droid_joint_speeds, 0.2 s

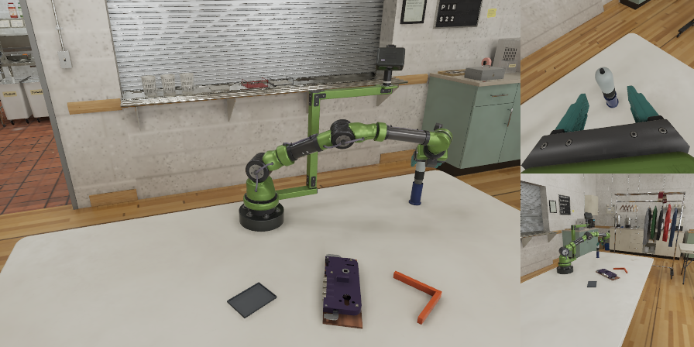R joints -55 58 24 43 2 91 64, 119 605 194, -65 37 -66, 50 87 0, 70. Camera 1160 -344 725, -88 26 -40, 29 96 -2

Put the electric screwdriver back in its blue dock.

[0.10, -0.04, -0.03, -0.16, -0.12, 0.32, -0.11, 0.26]
